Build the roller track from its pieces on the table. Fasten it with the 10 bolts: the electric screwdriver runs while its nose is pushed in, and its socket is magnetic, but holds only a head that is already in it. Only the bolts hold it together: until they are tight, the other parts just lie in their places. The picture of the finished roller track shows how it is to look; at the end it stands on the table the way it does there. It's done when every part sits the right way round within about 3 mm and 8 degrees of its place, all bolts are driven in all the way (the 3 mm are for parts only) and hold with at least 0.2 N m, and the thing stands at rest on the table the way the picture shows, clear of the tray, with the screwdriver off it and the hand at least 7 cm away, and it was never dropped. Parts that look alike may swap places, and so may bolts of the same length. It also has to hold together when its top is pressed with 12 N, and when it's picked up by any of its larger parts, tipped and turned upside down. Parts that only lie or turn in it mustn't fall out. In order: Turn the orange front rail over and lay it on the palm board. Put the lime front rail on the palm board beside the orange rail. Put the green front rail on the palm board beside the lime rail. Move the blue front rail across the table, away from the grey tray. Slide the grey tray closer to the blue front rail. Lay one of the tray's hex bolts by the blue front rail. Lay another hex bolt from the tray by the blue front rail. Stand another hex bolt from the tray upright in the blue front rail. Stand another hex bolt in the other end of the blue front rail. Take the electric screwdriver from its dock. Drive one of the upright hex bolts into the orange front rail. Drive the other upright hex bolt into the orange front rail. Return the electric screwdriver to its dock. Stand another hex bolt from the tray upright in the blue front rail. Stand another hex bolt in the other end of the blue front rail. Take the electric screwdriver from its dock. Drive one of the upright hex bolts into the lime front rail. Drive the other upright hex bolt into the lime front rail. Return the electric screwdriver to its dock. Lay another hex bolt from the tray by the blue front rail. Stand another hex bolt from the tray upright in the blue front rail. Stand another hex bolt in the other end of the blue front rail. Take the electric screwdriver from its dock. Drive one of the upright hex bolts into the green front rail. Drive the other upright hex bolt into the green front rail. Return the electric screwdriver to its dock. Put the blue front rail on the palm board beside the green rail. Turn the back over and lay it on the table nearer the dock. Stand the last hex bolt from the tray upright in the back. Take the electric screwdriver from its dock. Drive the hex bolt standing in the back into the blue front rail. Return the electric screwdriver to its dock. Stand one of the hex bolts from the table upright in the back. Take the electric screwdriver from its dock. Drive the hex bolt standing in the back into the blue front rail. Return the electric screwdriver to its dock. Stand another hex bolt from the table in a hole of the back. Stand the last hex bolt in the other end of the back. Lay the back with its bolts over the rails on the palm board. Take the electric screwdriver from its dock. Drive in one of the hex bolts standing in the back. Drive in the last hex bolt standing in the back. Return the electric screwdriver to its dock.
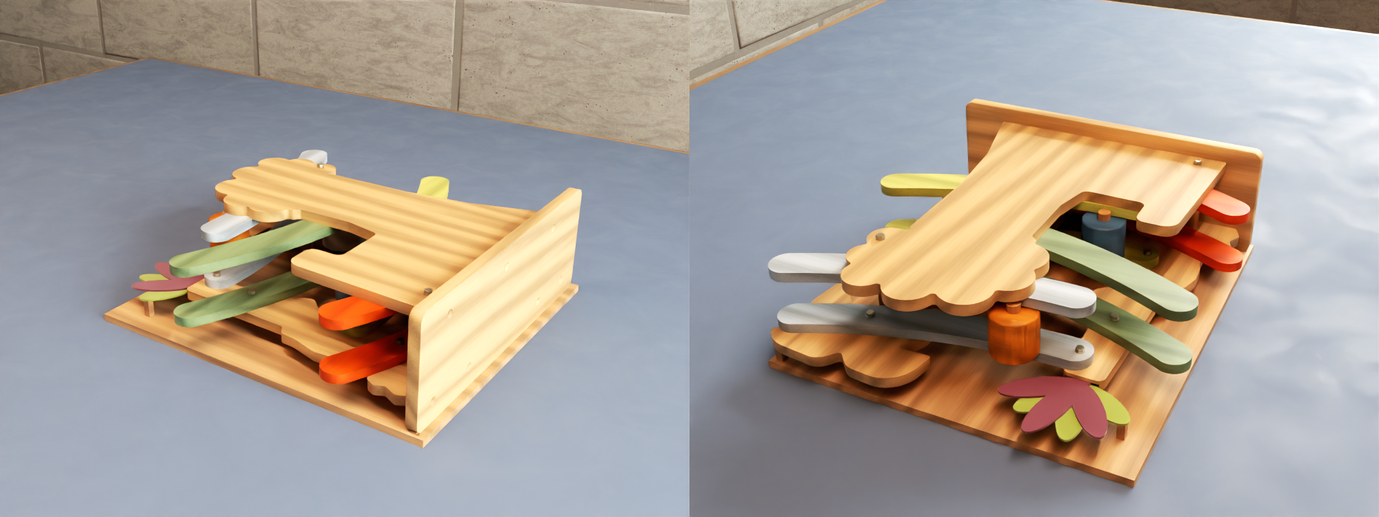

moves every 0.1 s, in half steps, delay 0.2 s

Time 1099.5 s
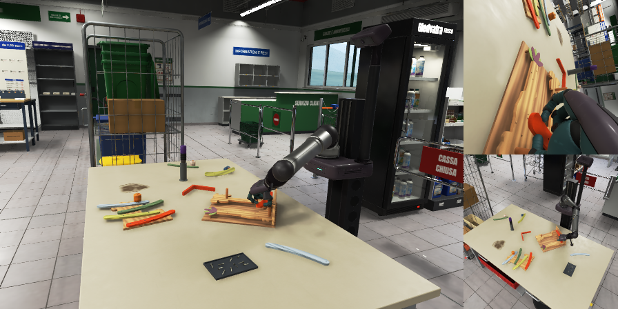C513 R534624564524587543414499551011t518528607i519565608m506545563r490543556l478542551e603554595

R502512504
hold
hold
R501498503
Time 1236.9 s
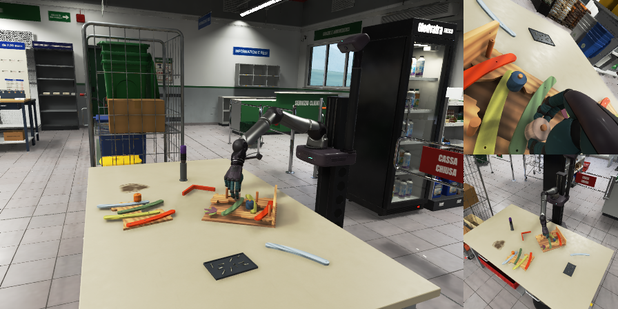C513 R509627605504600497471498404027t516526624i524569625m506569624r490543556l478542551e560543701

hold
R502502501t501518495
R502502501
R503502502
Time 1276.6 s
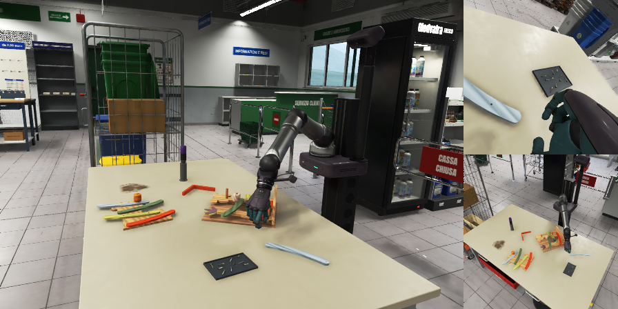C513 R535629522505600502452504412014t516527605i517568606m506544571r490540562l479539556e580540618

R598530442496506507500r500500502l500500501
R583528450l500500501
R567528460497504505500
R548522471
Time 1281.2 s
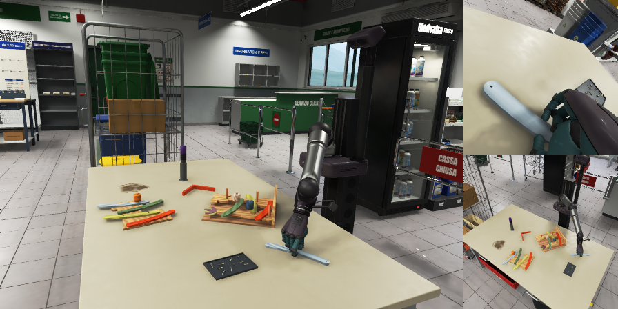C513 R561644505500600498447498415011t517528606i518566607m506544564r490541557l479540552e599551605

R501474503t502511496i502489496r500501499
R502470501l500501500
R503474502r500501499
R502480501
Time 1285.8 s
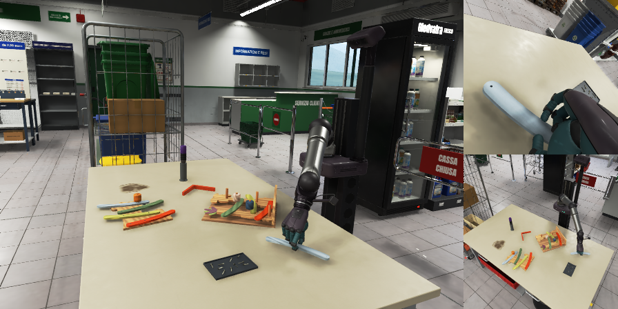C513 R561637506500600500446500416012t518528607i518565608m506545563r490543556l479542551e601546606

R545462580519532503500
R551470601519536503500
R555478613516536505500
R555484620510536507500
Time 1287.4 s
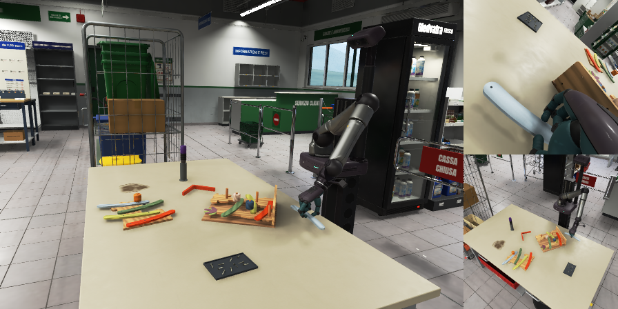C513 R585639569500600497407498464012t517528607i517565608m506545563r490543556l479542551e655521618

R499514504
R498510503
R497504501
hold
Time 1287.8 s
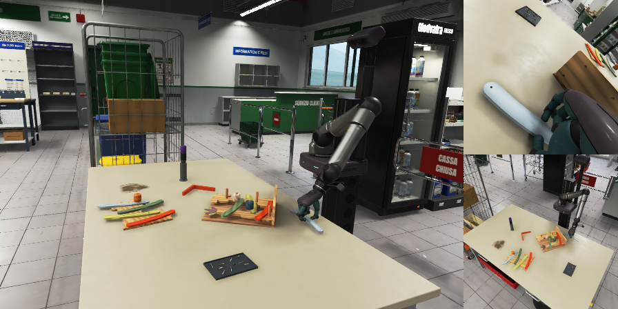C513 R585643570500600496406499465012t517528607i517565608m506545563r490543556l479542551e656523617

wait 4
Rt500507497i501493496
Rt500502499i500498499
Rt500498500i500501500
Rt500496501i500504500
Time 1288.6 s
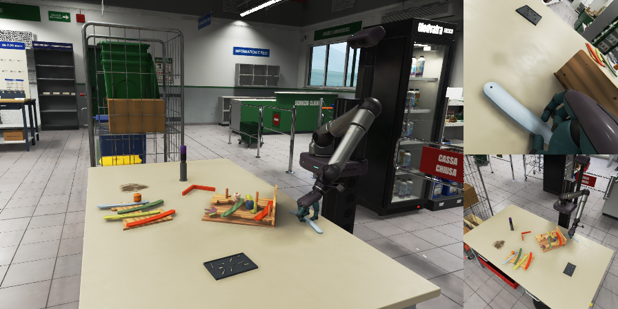C513 R585643570500600496407499465012t517528607i517565607m506545563r490543556l479542551e656524617

Rt499495500
Rt500497500m500500501r500500501l500500501
Ri499502500m500499505r500500503l500500503
Rm500498507r500499504l500499503
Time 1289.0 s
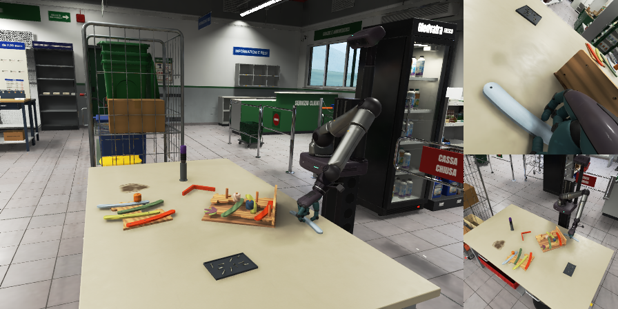C513 R585643570500600496407499465017t517525607i517568607m506545563r490543556l479542551e656523617

Rt500497500i499504500m500499507r500498506l501498505
Rm500500506r500499504l500499503
Rm500501504r499500503l500500503
Rr500500502l500500502
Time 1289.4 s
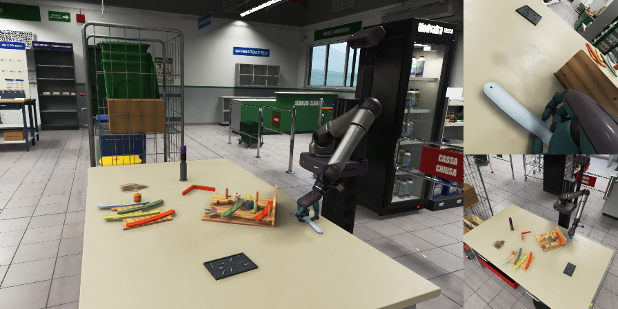C513 R585643570500600496407499465020t517522607i517572608m506543570r490541561l479540556e656524617

R501496503m500500502r500500502
R502490501m500500501r500500502
R502480501r500499502l500499502
R502466501
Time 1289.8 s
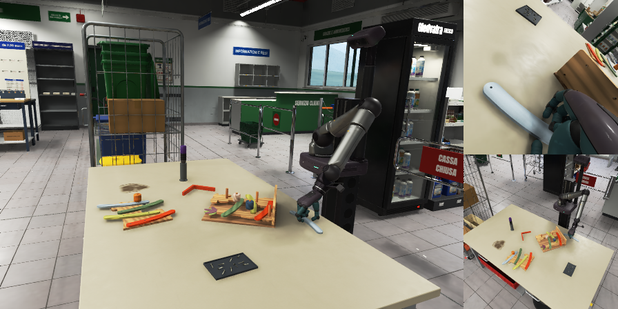C513 R585643570500600496407499465023t517520607i516573608m506544574r490541564l479540558e656523617

R499458502
R498460503
R498470503
hold
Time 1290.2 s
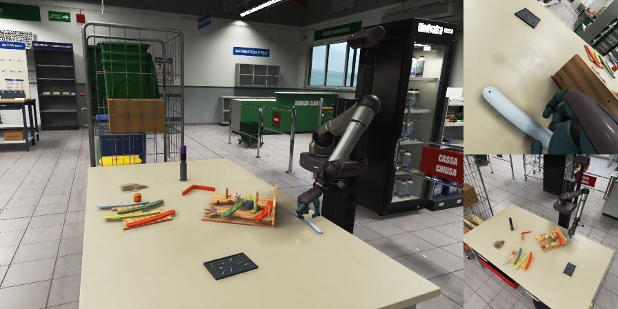C513 R585637570500600496407499464023t517520607i516573608m506544574r490540566l479539560e655518620

R501492503
hold
hold
hold
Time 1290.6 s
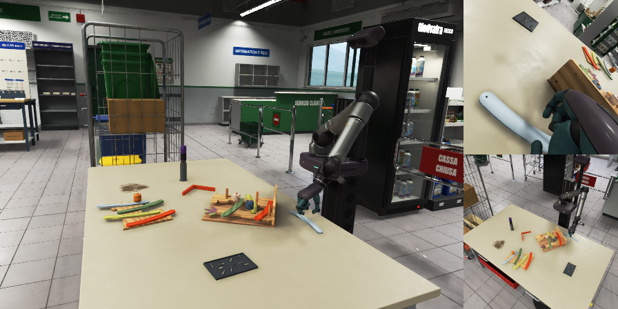C513 R585635570500600496407499465023t517520607i516573608m506544574r490540566l479539560e654516621

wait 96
B500505500
B500516500
B500528500
B500540500
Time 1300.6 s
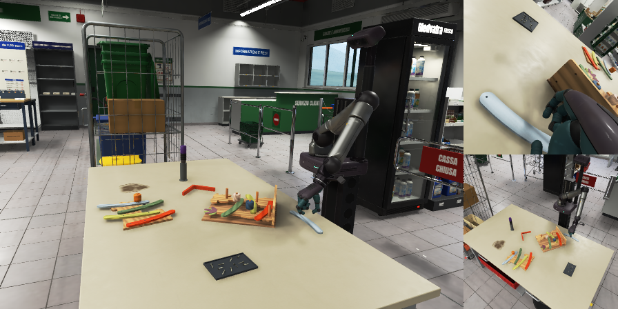C513 R585634570500600496406499465023t517520607i516573608m506544574r490540566l479539560e655516619

B500549501
B500556501
B500560500
B500561500
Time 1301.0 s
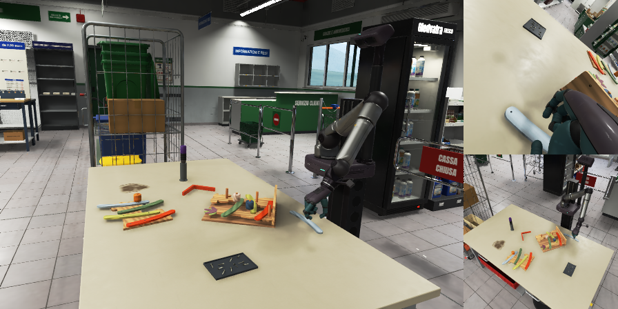C513 R592635553500600496407499464023t517520607i516573608m506544574r490540566l479539560e663516601

B500560501
B500557501
B500551500
B500543500
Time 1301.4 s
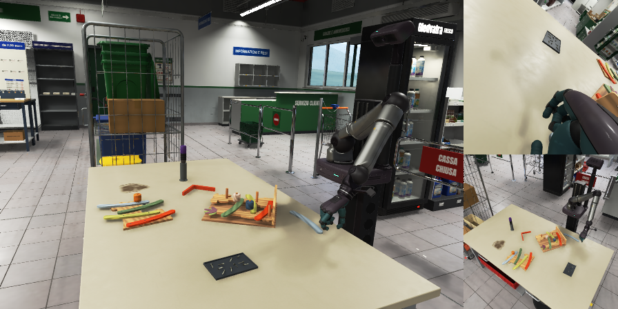C513 R602635529500600496407499464023t517520607i516573608m506544574r490540566l479539560e672516578

B500532500
B500520500
B500508500
hold
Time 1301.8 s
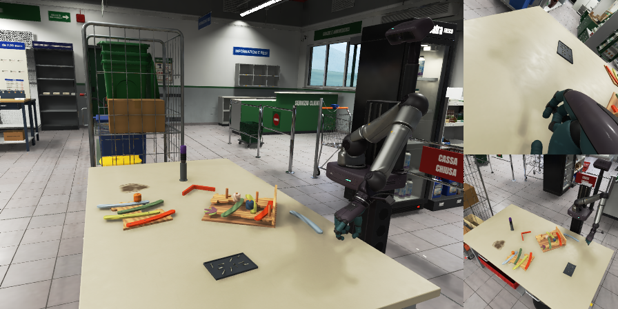C513 R609635513500600496407499464023t517520607i516573608m506544574r490540566l479539560e678516564

hold
hold
hold
hold
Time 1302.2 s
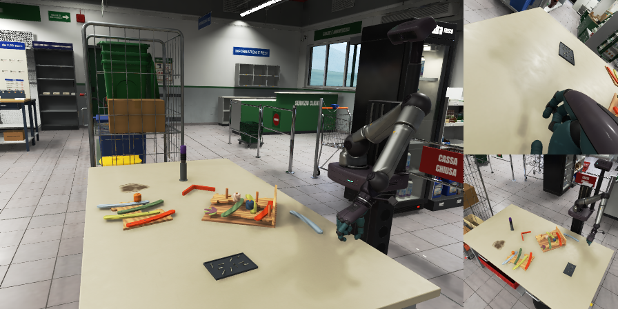C513 R609634513500600496407499464023t517520607i516573608m506544574r490540566l479539560e678516564

hold
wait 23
R497498501
R488496500
R471494493499500502500
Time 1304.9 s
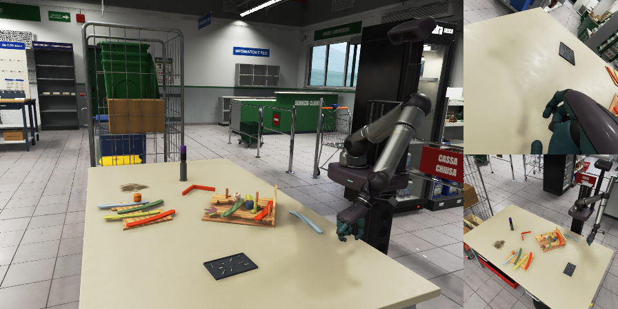C513 R609635513500600496407499464023t517520607i516573608m506544574r490540566l479539560e678516564

R448494485499500504500
R421498474498500506500t500502499i500498499
R399504465497500508500t500505499i501496499m500500498r500500498l500500498
R384510462497500508500t500509498i501492498m500500497r500500497l501500497
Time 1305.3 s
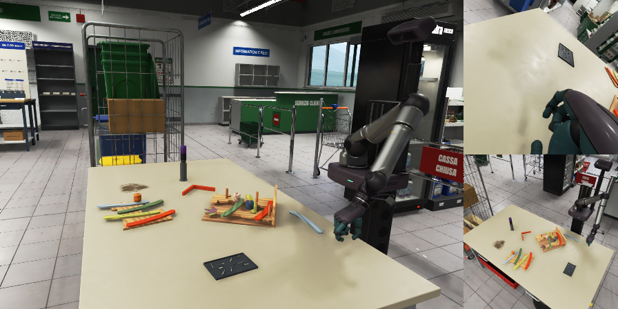C513 R603634511499600496407498464023t517520607i516573607m506544574r490540566l479539560e673517561

R378514463t501513496i502489496m500500497r500500497
R379514466498498506500t501511497i501490497m500500497r500500497l501501497
R379512469t501511497i501491497m500500497r500500497
R379508469499496504500t501504500i501497500m500500497r500500497l500500498
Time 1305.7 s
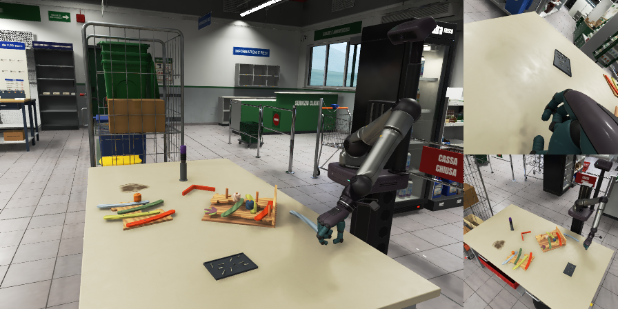C513 R583636504495600495407494464007t517531604i518563604m506544571r490540563l479539557e658523554

R374504470501496503500t500492503i499507504m500499504r500500502l500500502
R372502469499494502500t500491504i499507505m500500506r500500505l500499504
R369500469500494500500r500501504
R368498471500492500500t500499501i500500501r500500502
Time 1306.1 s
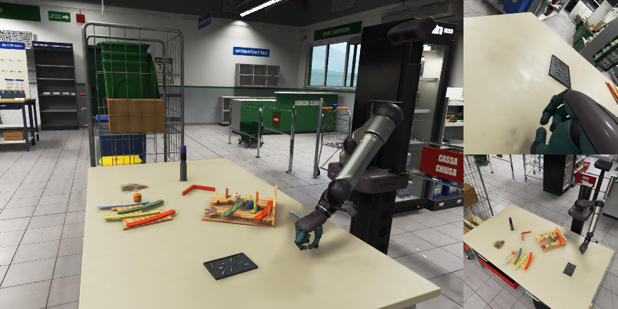C513 R562638499493600496408492462004t518533605i519562606m506543571r490540562l479539556e638528552

R367496477501492498500i500499500r500500501l500500501
R371496482501492498500
R379498480502492497500
R398500481502492497500
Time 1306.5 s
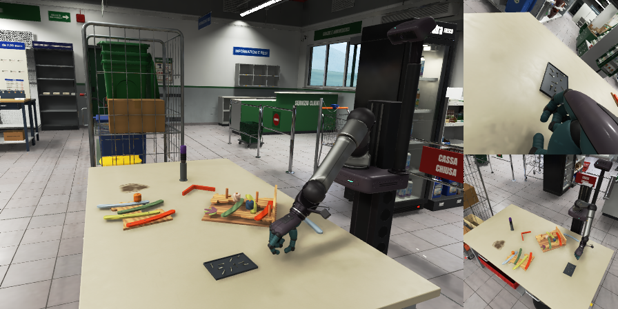C513 R539638494494600497410494458009t518530606i518564608m506544574r490540565l479539559e614534558

R419504485502492497500
R443504491499494497500
R466506497
R483506501
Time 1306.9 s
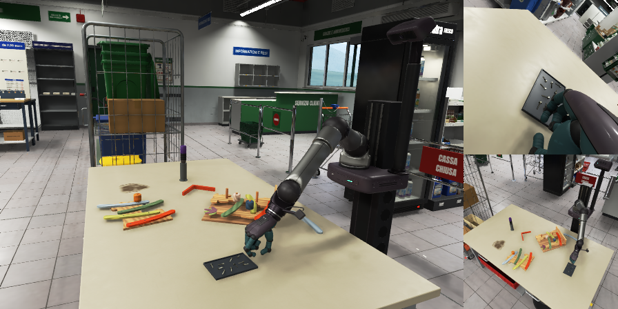C513 R522639491497600499412497453009t518530606i518564608m506544574r490540566l479539559e598544563

R494504501
hold
hold
hold
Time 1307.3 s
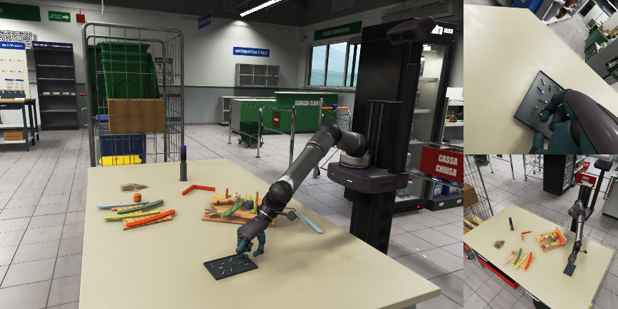C513 R519640490498600498412497453009t518530606i518564608m506544574r490540566l479539559e596547564

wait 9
R501502503
R501508503
R499514502
R500516500
R501514503
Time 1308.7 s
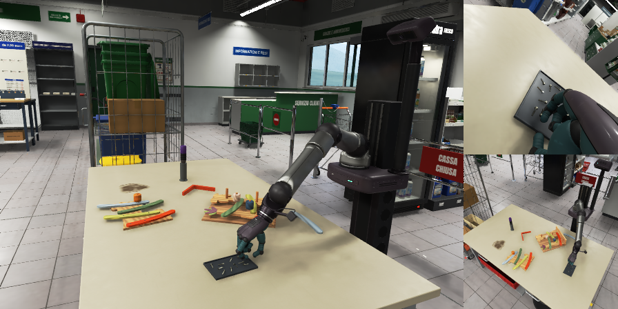C513 R518641490497600498412497453009t518530606i518564608m506544574r490540566l479539559e596548564

R501510503
hold
hold
Ri499500501
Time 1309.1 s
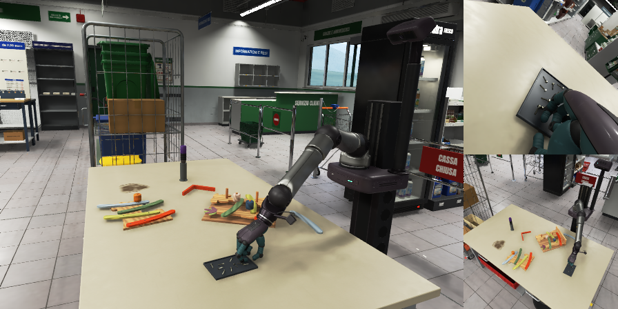C513 R518643490497600498412496453009t518530606i518564607m506544574r490540566l479539559e596550564

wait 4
R504504505i499501502
R506506506
R507508507
R511508509
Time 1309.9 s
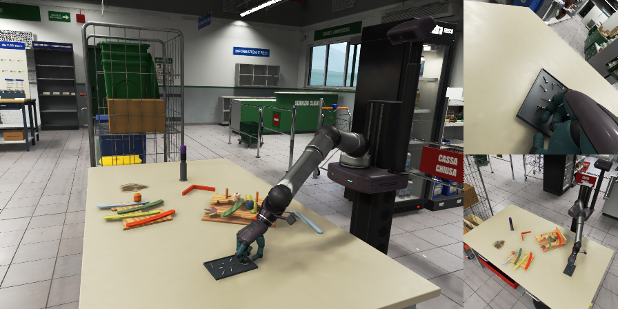C513 R518643490497600497412496453008t518530606i518564607m506544574r490540566l479539559e596549564

R520508513
R528510519
R540510524
R547510526
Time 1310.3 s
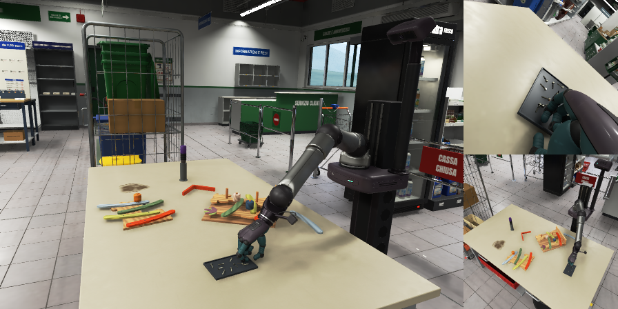C513 R520643491497600497412496453009t518530606i518564608m506544574r490540566l479539559e597547563

R558510531504502498500i500497501
R568514538504504498500i501491499
R576516541i502485497
R579516540502506497500i502484497
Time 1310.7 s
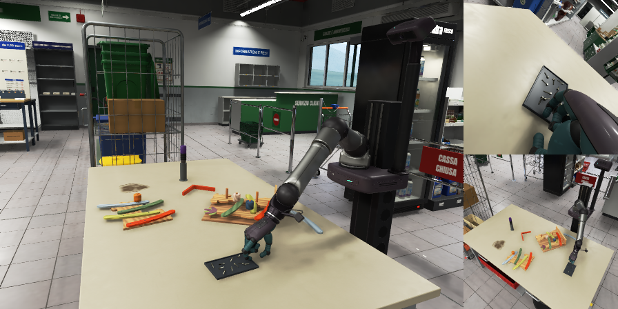C513 R527642494496600497412495453014t518530606i516574610m506544574r490540566l479539559e604539561

R578514537502506497500i502484496
R578512534502508497500i502486496
R577510532i502488496
R577508532504508498500
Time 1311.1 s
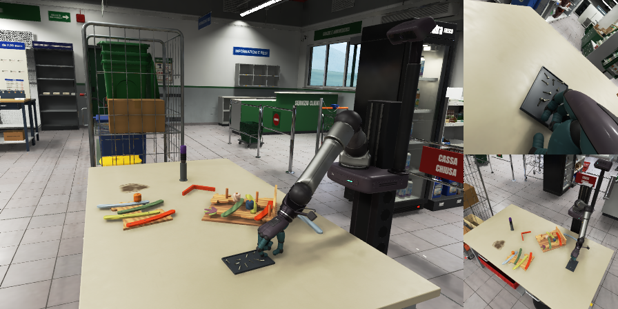C513 R539643500496600497410495456008t518530606i518564608m506544574r490540566l479539559e615533557

R576508531501508498500
R577508529501508498500i501494499
R577508529501506498500i501495499
R578508527503506499500
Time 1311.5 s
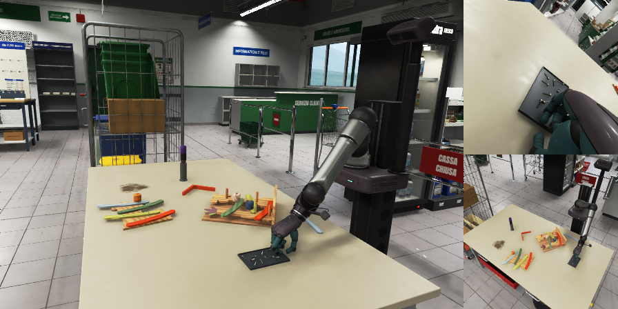C513 R550643503497600498409496460007t518530606i518561607m506544574r490540566l479539559e625530555

R578510527503506499500i500496499
R579510526503508499500i500496500
R579508526501508498500i500497500
R581508527
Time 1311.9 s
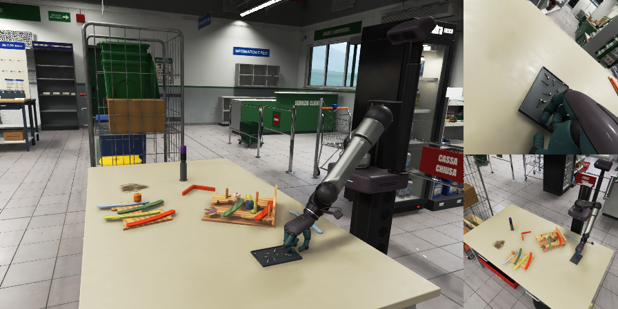C513 R563643507496600498407496464008t518530606i518562607m506544574r490540566l479539559e641528552

R582510525501506498500i500496500
R580510524503506499500
R578508523503506499500
R577508522503506499500
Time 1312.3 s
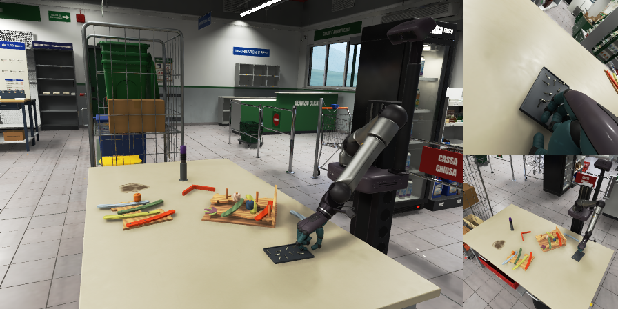C513 R575643511496600497406496468008t518530606i518564607m506544574r490540566l479539559e654527552

R569508519501506498500i500495500
R559510515
R546508514501504498500
R536508511
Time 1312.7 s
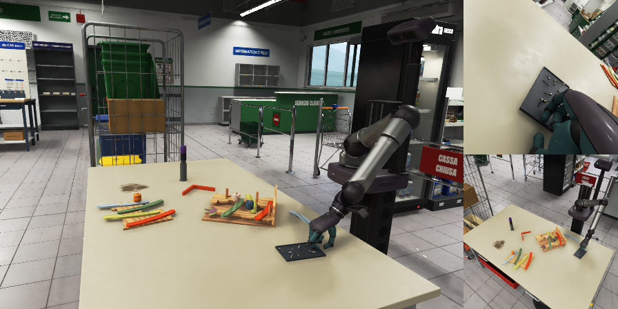C513 R585643513496600498404496471009t518530606i518564608m506544574r490540566l479539559e665527553

hold
hold
hold
Ri501494499
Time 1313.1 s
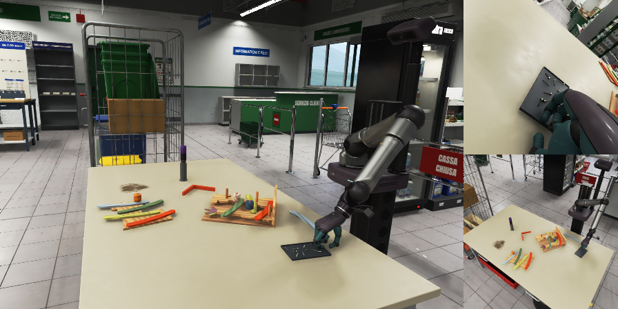C513 R589643514496600498404496472009t518530606i517565608m506544574r490540566l479539559e668527554

hold
Re517516497
hold
Ri501493499
R509508504
